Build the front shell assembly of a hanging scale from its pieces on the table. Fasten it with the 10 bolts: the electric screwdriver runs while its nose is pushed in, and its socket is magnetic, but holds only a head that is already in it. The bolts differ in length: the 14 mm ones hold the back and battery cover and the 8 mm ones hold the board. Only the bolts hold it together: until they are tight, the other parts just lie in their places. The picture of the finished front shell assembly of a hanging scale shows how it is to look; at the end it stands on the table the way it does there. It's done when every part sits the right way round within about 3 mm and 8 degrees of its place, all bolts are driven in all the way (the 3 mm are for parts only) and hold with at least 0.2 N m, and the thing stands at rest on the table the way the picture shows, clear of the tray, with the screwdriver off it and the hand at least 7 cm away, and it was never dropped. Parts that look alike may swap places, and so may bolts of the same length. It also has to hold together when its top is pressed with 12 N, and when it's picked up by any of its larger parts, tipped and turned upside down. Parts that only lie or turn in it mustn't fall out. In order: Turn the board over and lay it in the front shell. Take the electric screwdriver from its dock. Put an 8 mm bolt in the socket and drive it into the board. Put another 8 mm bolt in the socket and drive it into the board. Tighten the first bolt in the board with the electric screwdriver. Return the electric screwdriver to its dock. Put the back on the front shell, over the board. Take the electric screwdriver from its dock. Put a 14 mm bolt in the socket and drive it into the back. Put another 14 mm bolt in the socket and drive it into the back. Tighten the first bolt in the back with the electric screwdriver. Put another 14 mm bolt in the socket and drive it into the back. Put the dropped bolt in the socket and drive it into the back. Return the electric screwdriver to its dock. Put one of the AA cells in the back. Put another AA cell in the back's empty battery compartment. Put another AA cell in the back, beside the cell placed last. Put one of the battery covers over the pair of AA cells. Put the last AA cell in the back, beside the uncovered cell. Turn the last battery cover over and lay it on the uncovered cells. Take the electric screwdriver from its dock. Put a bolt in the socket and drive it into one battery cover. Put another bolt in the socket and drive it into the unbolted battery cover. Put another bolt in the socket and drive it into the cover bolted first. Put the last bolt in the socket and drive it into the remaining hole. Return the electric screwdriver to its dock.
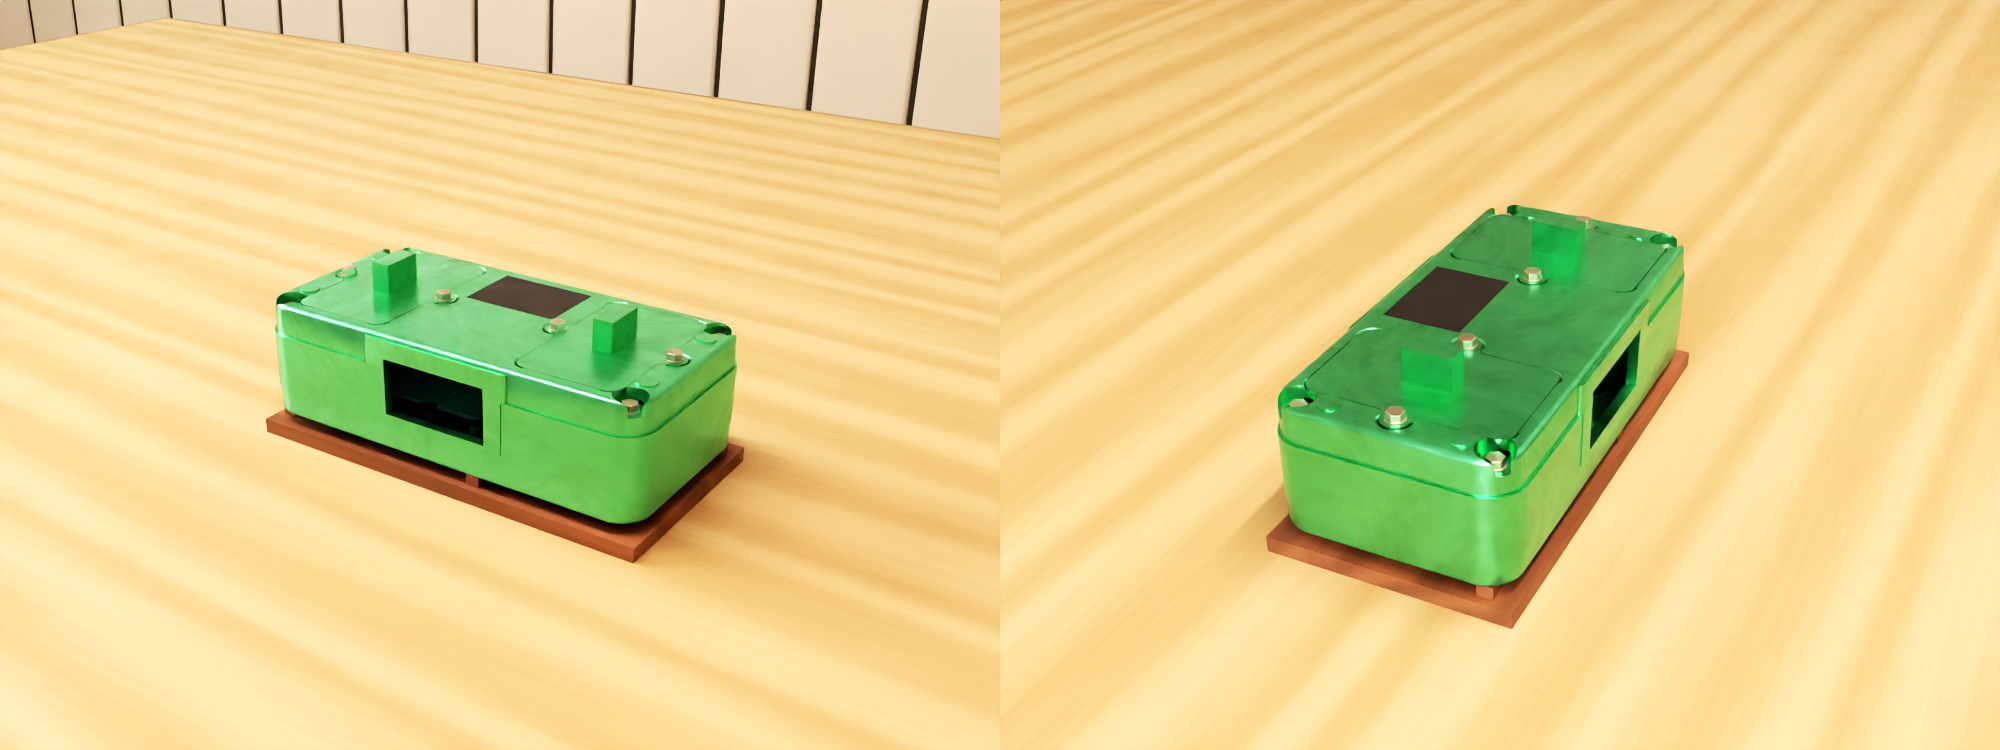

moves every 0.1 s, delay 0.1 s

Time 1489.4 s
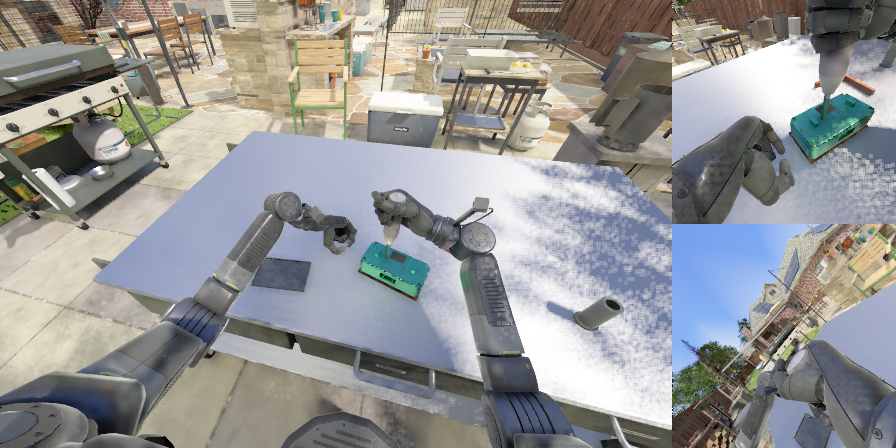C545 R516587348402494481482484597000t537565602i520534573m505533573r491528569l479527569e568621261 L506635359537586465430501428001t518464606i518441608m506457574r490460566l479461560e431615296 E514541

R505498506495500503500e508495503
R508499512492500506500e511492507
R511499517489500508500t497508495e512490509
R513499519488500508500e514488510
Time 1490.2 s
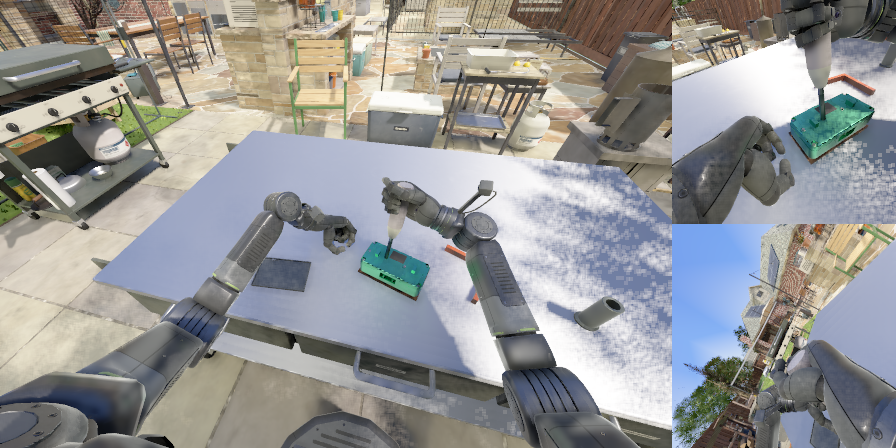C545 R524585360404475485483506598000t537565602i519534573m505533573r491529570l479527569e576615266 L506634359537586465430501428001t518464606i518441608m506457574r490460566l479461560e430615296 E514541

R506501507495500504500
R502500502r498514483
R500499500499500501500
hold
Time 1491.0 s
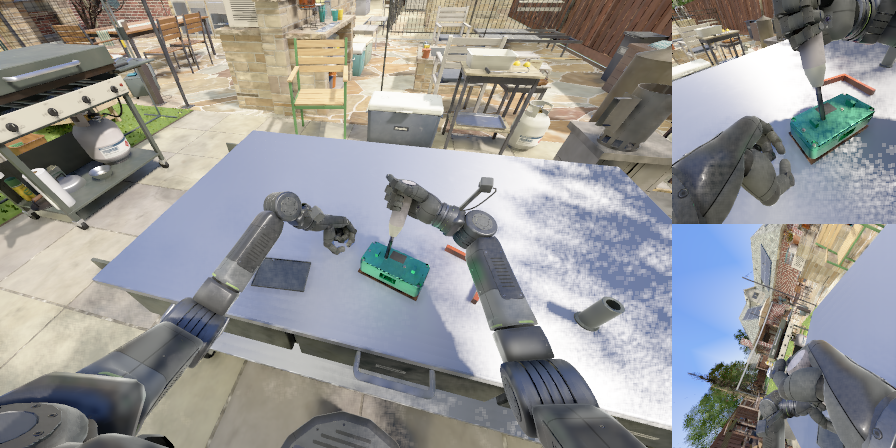C545 R526585363406469486482512598000t536565602i519534573m505533573r491529570l479527569e576613269 L506634359537586465430501428001t518464606i518441608m506457574r490460566l479461560e430615296 E514541

hold
R500498498
hold
R501498499
R500497499i503510480r498515484
R500497499
R500496499t498507497
hold
R500495499
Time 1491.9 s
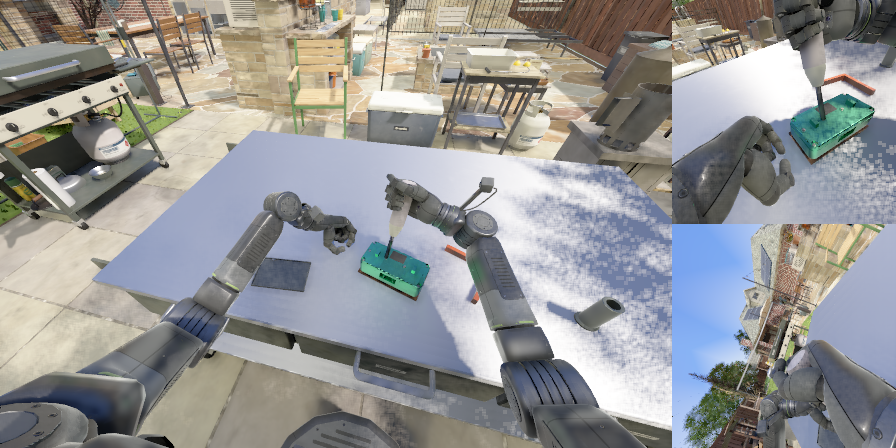C545 R526585363406469487482512598000t537565601i520534573m505533573r492528569l479527569e576613268 L506634359537586465430501428001t518464606i518441608m506457574r490460566l479461560e430615296 E514541

hold
R500496499
hold
R501497499t497508495
R501497499
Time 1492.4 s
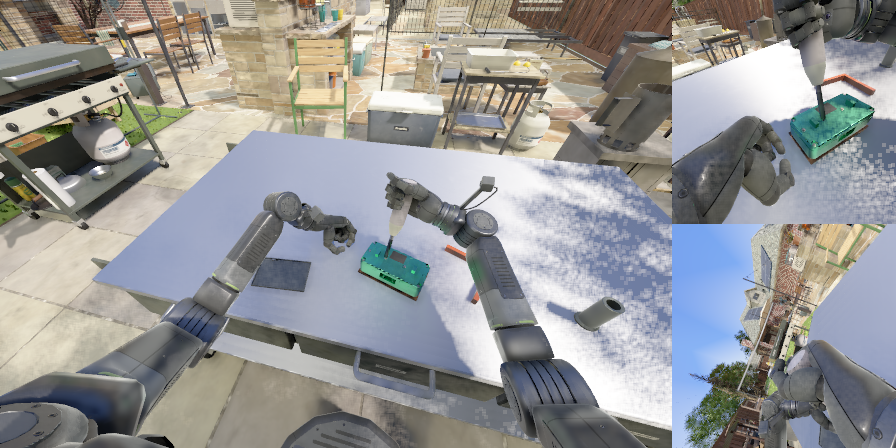C545 R526584363406468487482512598000t537565603i520534573m505533573r492528569l479527569e576613268 L506634359537586465430501428001t518464606i518441608m506457574r490460566l479461560e430615296 E514541

R500496499r497515485
Ri502510480
Rt497508495
R500498499500500499500
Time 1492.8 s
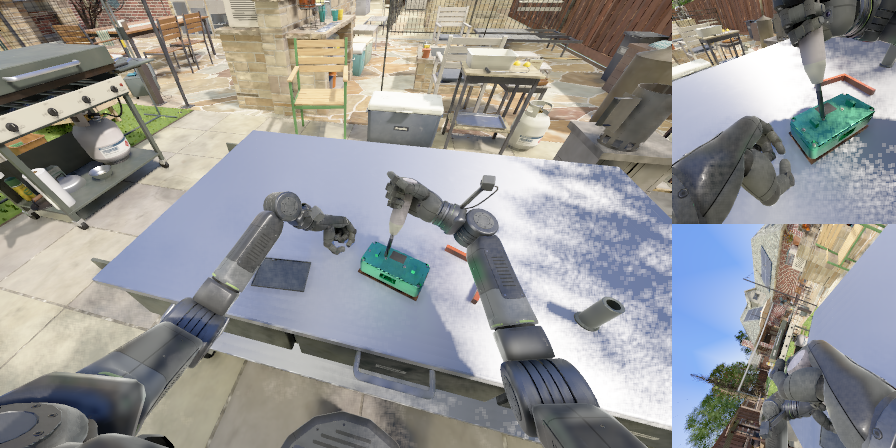C545 R526584363406468487482512598000t537565602i520534573m505533573r491528569l479527569e576613269 L506634359537586465430501428001t518464606i518441608m506457574r490460566l479461560e430615296 E514541

hold
hold
hold
hold
Rr498516485
hold
hold
Rt496508494
hold
hold
hold
Rm500510484
Rt497507496r499515485
hold
hold
Rt497507497
hold
Rm500510483
hold
Rt497508495r498515485
hold
hold
hold
hold
hold
hold
Rr497515484
hold
hold
hold
hold
hold
hold
Rr498516485
hold
hold
hold
Rt497508494
hold
hold
hold
Rt497508496
hold
hold
hold
Rt497508495
hold
Rr499516485
hold
hold
hold
hold
hold
Rr498515485
hold
hold
Rr497515484
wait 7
Rr498516485
hold
hold
hold
hold
hold
hold
Rm499509483
hold
hold
hold
hold
hold
hold
Rr499516485
hold
hold
Rm500509483
hold
Rr498515485
hold
hold
hold
hold
hold
Rr497515484
hold
hold
hold
hold
hold
hold
Rr498516485
hold
R500496499 L498499499
R501493500m500509482 L493498498501498501500
R501487501 L485498497502496503500
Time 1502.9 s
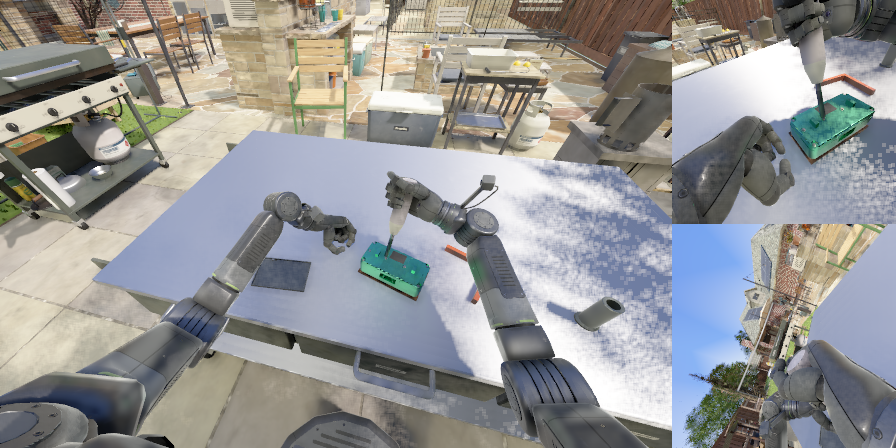C545 R526584364406469487482512598000t537565602i519534573m505533573r491528569l479527569e576612269 L506634359537586465430501428001t518464606i518441608m506457574r490460566l479461560e430615296 E514541

R500480502501500498500 L474498496503494506500
R495472503502500497500 L464498495504492508500
R488466503503501496500e505485512 L455497495506489510500
R481461502505501494500 L451497494506488511500
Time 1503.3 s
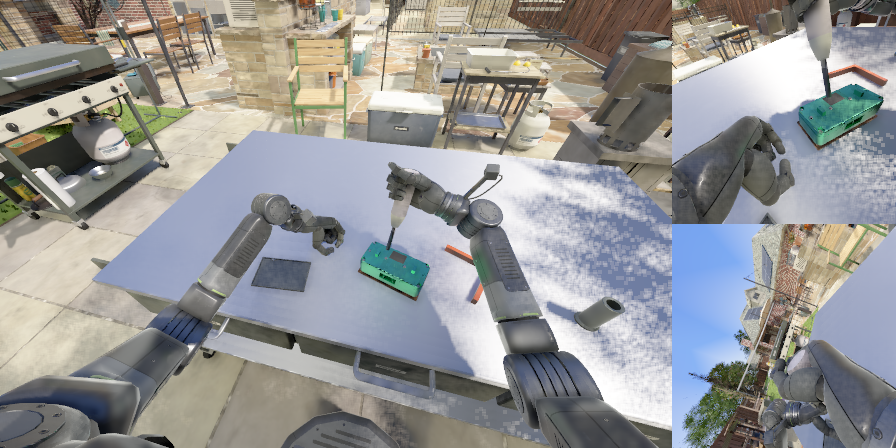C545 R526579364406470486482511598000t537565602i519534573m505533573r491528569l479527569e577610271 L498634358534589470435499424001t518464606i518441608m506457574r490460566l479461560e422616292 E514541

R478458501506501494500 L449497493506488511500
R478458501505501494500 L450497493506488511500
R478457502505501494500 L449498493506488512500
R478457501505501493500m500510483 L450498494506488512500
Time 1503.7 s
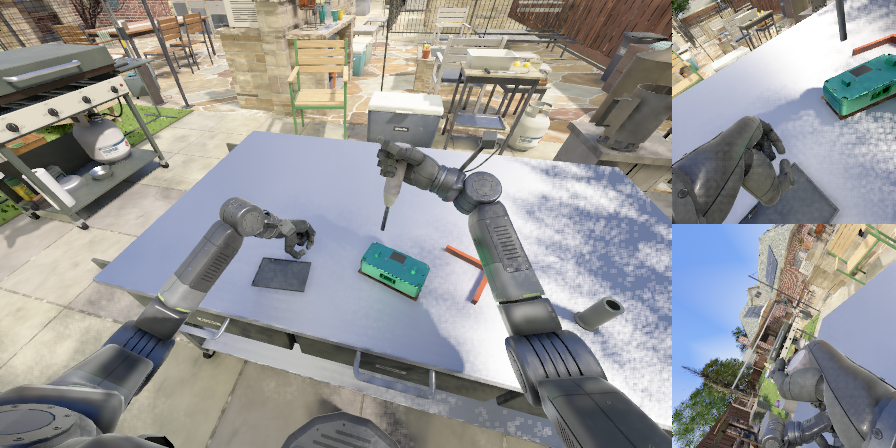C545 R518562366404478486484505599000t537565602i519534573m505533573r491528569l479527569e578603277 L475634357523596485451498413001t518464606i518441608m506457574r490460566l479461560e408615284 E514541

R478457501505501494500r499516485 L450498493506488512500
R480461501505501494500 L453497494506488511500
R484467501505501495500 L458498494505490510500
R489475501503501496500 L467499495504492508500
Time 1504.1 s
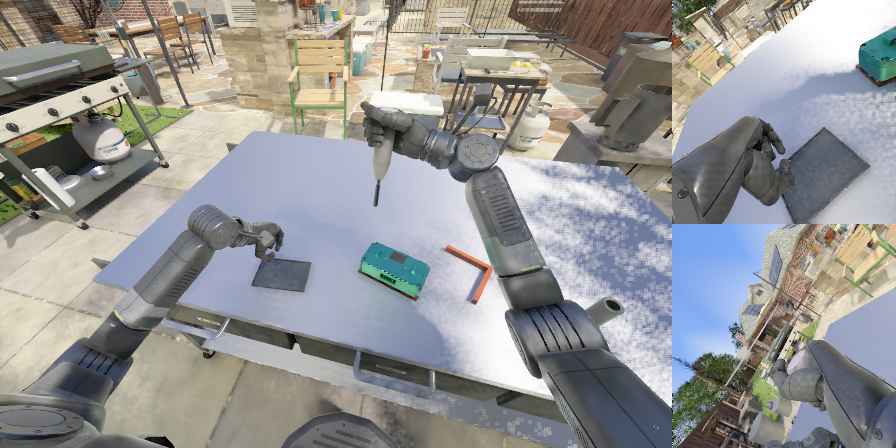C545 R509546367402487485485500599000t537565602i519534573m506533573r492528569l479527569e577594284 L455634356509600496467499406001t518464606i518441608m506457574r490460566l479461560e396611275 E514541

R494483501502501497500e501486507 L477499496502494506500
R497489500r498515485 L487499498
R500494499 L495499499501499501500
L500498499
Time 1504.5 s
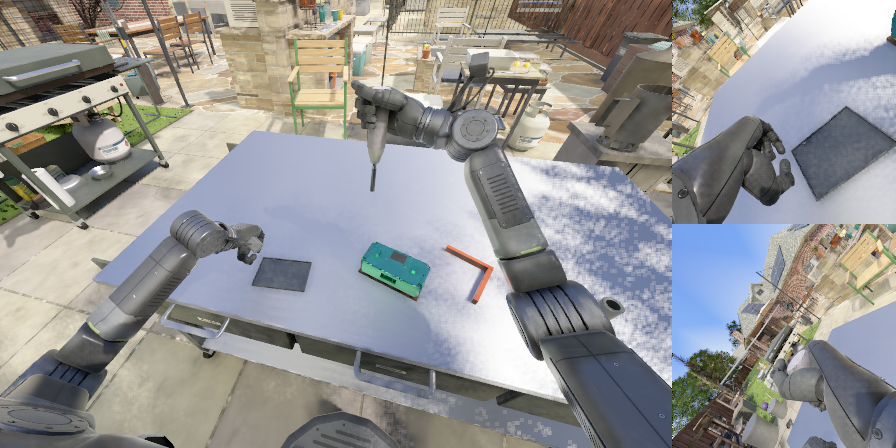C545 R505540368401491486486497599000t537565602i519534573m506533573r492528569l479527569e576588287 L444634355501600500475501403001t518464606i518441608m506457574r490460566l479461560e391609271 E514541

hold
hold
Rr497515485
hold
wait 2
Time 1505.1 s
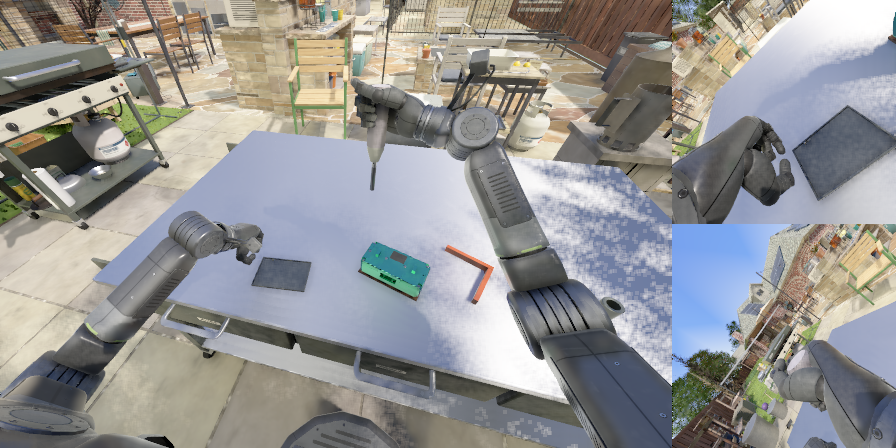C545 R505539368401490486486497599000t536565602i519534573m506533573r491528569l479527569e576588287 L444634355501600501475501403001t518464606i518441608m506457574r490460566l479461560e391609271 E514541

hold
hold
hold
hold
Rl500511478
Rr498515485
hold
Rt496508495
hold
hold
Ri502510480
hold
Rr499516485l499511478
hold
Rt497508495
hold
hold
hold
hold
Rr498515485
hold
hold
hold
hold
Rr497515485
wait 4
Rt498508495
hold
hold
Rr498515485
Rm500510484
hold
Rt497508495 Lt500499499i500501502
Lt501495493i499502511
Rr499515485 Lt502492485i499510515
Lt503493480i499511512l499500500
Lt502496485
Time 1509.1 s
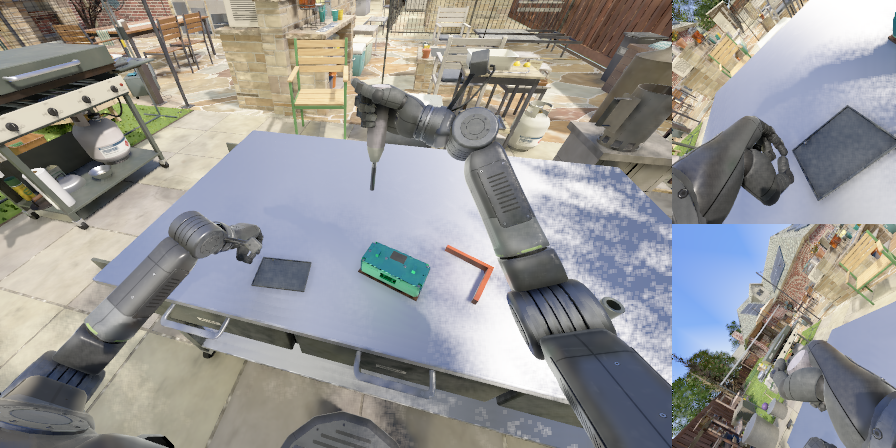C545 R505539368401490486486497599000t537565602i519534573m506533573r491528569l479527569e576588287 L444634355501600501475501403000t519459599i517443620m506457575r490460566l479461560e391609271 E514541

Lt501498491
Lt500499495
Lt500500496i500501500
hold
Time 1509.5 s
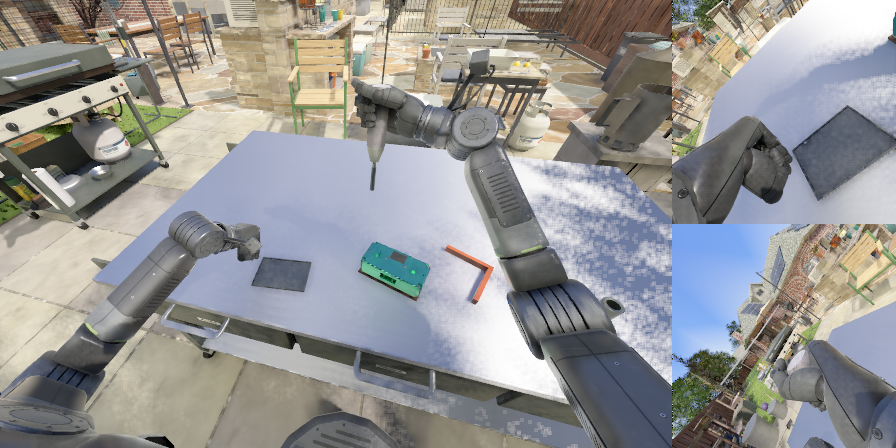C545 R505539368401490486486497599000t537565602i519534573m506533573r492528569l479527569e576588287 L444634355501600501475501403000t521455583i517452625m506457575r490460566l478461560e391609271 E514541

hold
L502500500
Rr498515484 L505502504
Rm499510483 L511505511
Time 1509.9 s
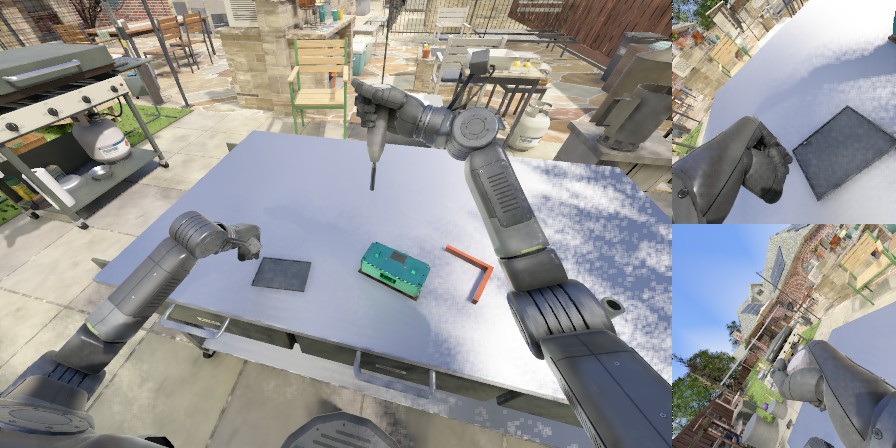C545 R505539368401490486486497599000t537565602i519534573m506533573r492528569l479527569e576588287 L444634355501600501475501403000t521456580i517453624m506457575r490460566l478461560e391609271 E514541

L518508520
Rt496508495 L519511522
L514513516
L507514507
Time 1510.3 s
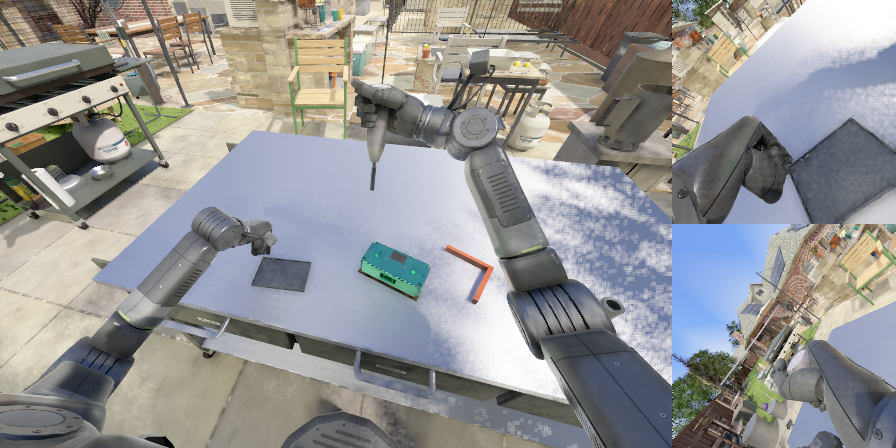C545 R505539368401490486486497599000t537565602i519534573m505533573r492528569l479527569e576588287 L450638363501600501475501403000t521456580i517453624m506457575r490460566l478461560e398612277 E514541

R500498497501500499500m500510483 L502513501500500500500
Rr497516485 L500510499
hold
R501498499
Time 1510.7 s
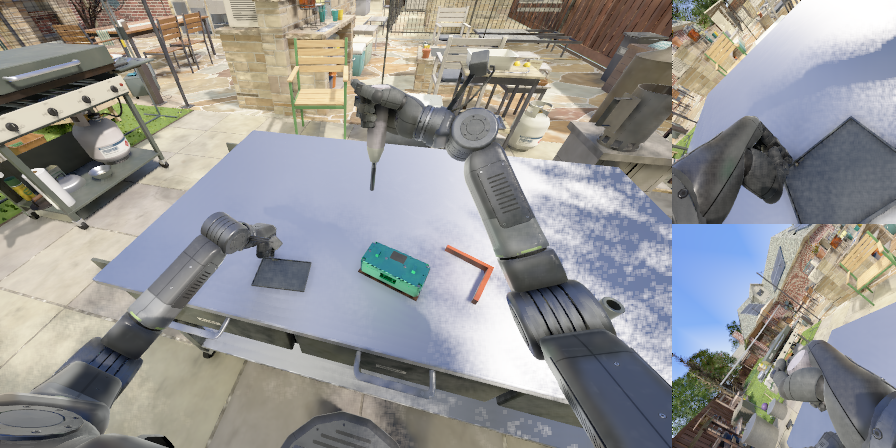C545 R505539368401491486486496599000t536565602i519534573m505533573r491528569l479527569e576588287 L451643364501600500475501403000t521456580i517453624m506457575r490460566l478461560e400613277 E514541

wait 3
Rt497508495
Rr498516485l500511477 L501499498
L501501497
L501501496
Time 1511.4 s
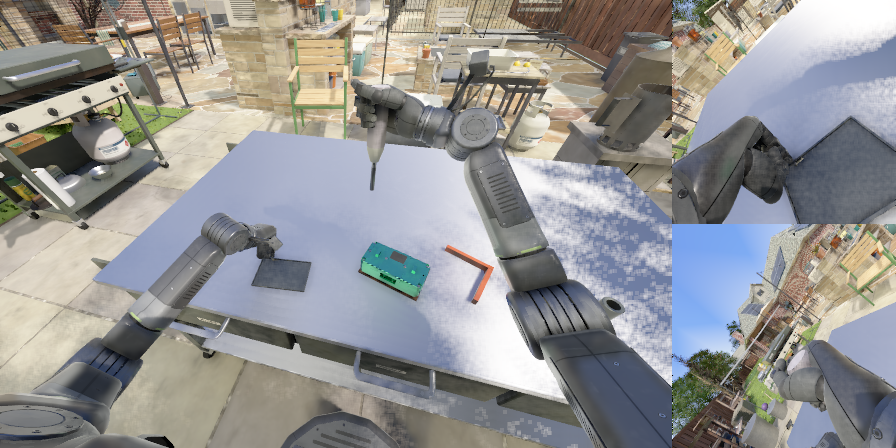C545 R505539368401491486486496599000t536565602i519534573m505533573r491528569l479527568e576588287 L451644364501600501475501403000t521456580i517453624m506457575r490460566l478461560e400613277 E514541

L501500495
L502499495
L503499494
Ri503510480m500510483 L503499494
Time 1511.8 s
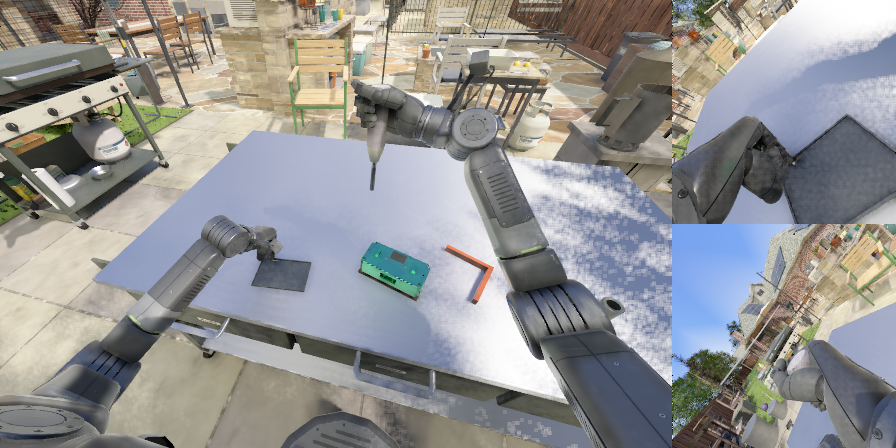C545 R505539368401491486486496599000t536565602i519534573m505533573r491528569l479527568e576588287 L451644362501600501475501403000t521456580i517452624m506457575r490460566l478461560e400614276 E514541

L503500493
L502501493
Rt498508495r498516485 L500499499500500500500
L500499501i501505498
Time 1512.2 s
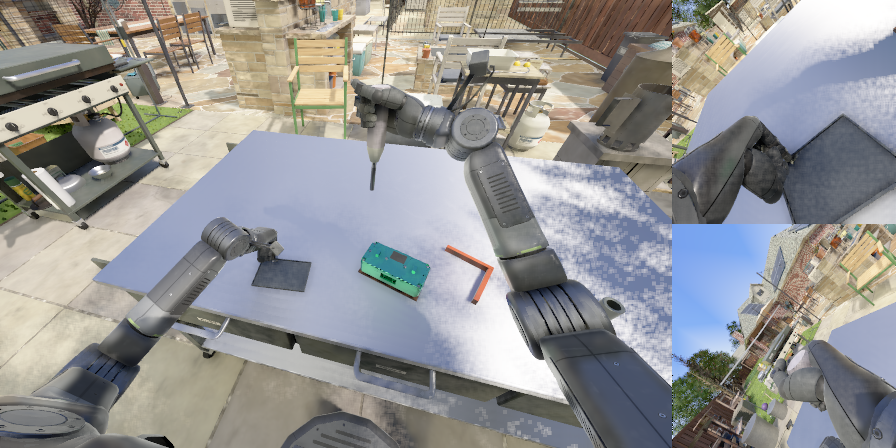C545 R505539368401491486486496599000t537565602i520534573m505533573r491528569l479527568e576588287 L452644361501600501475501403000t521456580i516448626m506457575r490460566l478461560e400614274 E514541

Li501506498
hold
Ri502510480 Li501504499
hold
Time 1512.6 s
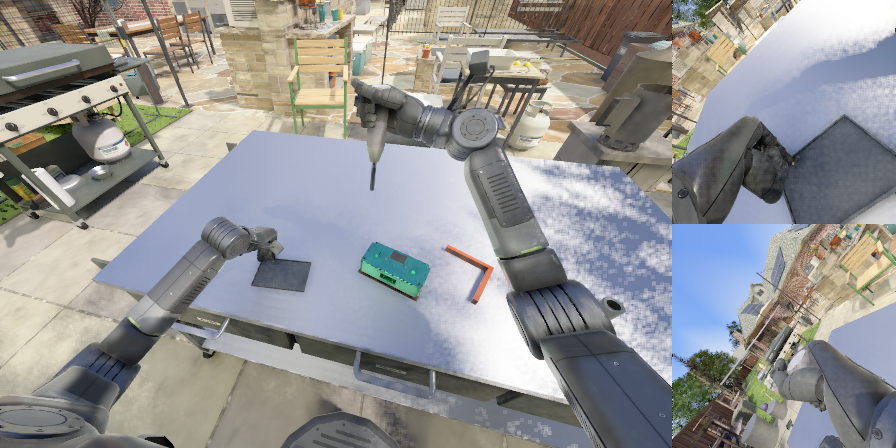C545 R505539368401491486486496599000t537565601i520534573m505533573r491528569l479527568e576588287 L452644362501600501475501403000t521456580i517451625m506457575r490460566l478461560e400614275 E514541

Rl499511478
hold
L500497498i500505498
L500494498i500506498
L497489497
Rt497508495 L493485493i500503499
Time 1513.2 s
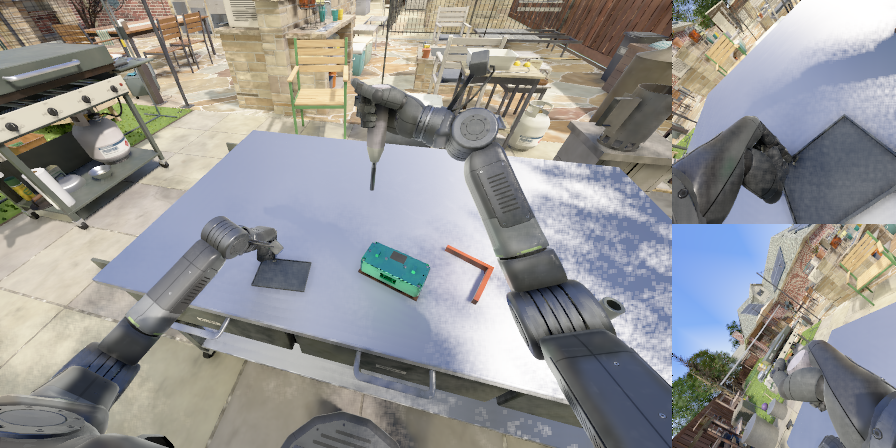C545 R505539368401491486486496599000t537565601i520534573m505533573r491528569l479527569e576588287 L452643361501600501475501403000t521456580i517452624m506457575r490460566l478461560e400614275 E514541

L488483488i500498501
L484483482499500501500
L484484482i500498501
Rt496508495 L487488486
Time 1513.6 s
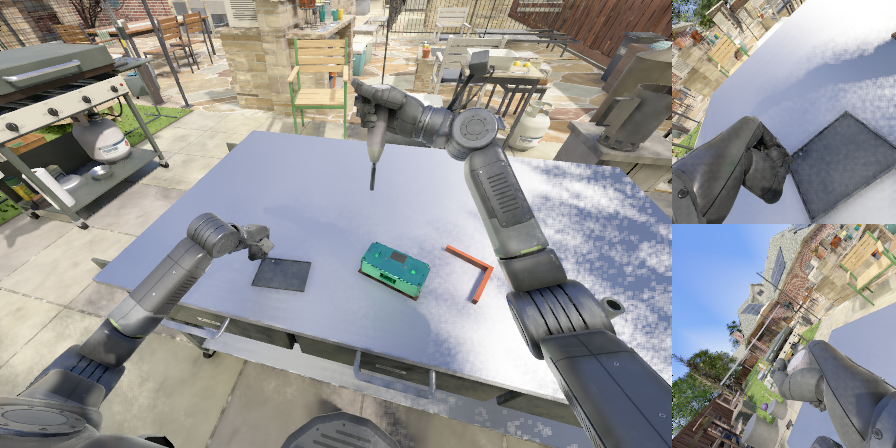C545 R505539368401491486486496599000t537565601i520534573m505533573r491528569l479527569e576588287 L447638358501600501475501403000t521456580i518454624m506457575r490460566l478461560e395611273 E514541

L494492491500500500500
L498496496
hold
hold
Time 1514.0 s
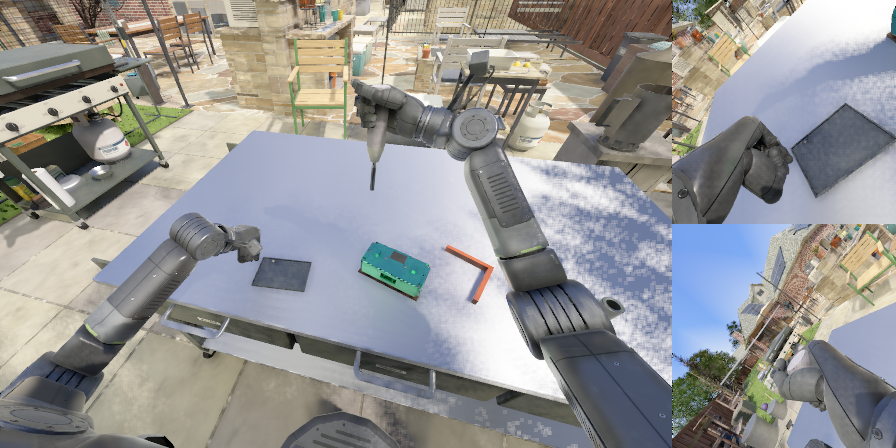C545 R505539368401491486486496599000t537566601i520534573m505533573r491528569l479527569e576588287 L444634354500600501475501403000t521456580i518452625m506457575r490460566l478461560e391609270 E514541

hold
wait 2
Lt500500503i499496501
Lt500502518i498482504
Lt497520539i497462504
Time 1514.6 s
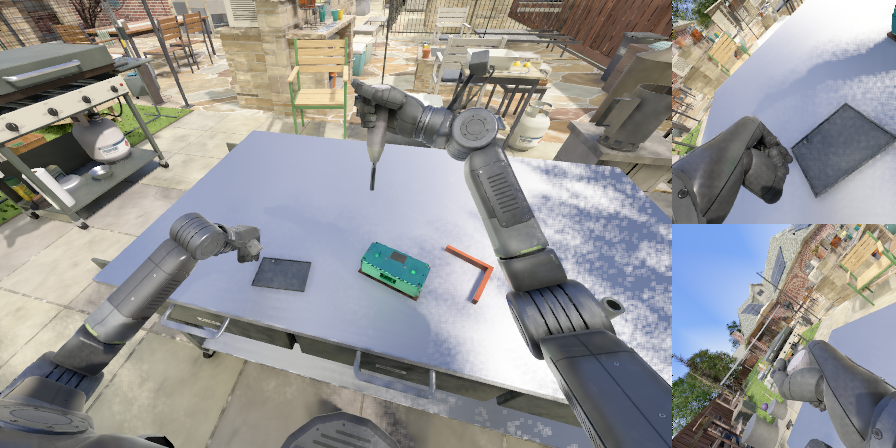C545 R505539368401491486486496599000t537566601i520534573m505533573r491528569l479527569e576588287 L444635354500600500475500403000t521456580i518452625m506457575r490460566l478461560e391609270 E514541

Lt495548539i499454499l501500500
Lt495552522i500462495
hold
Lt499514499
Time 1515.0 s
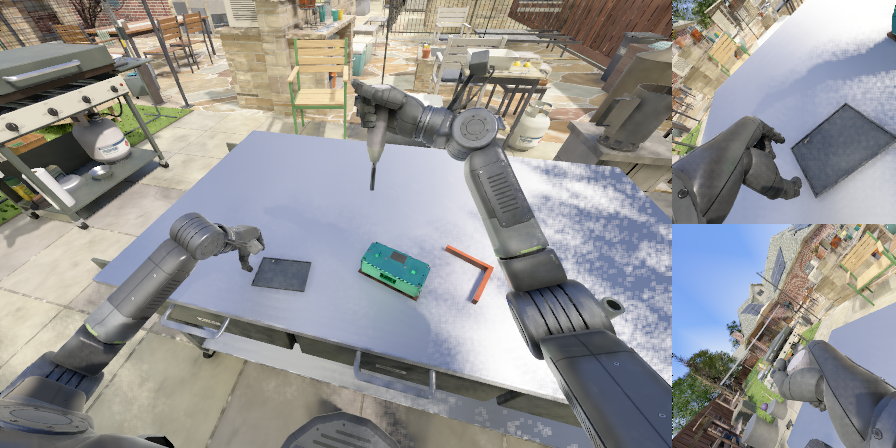C545 R505539368401491486486496599000t537566601i520534573m505533573r491528569l479527569e576588287 L444635354500600500475500403050t516497625i515407627m506457575r490460566l478461560e391609270 E514541

hold
Lt500502500
hold
hold
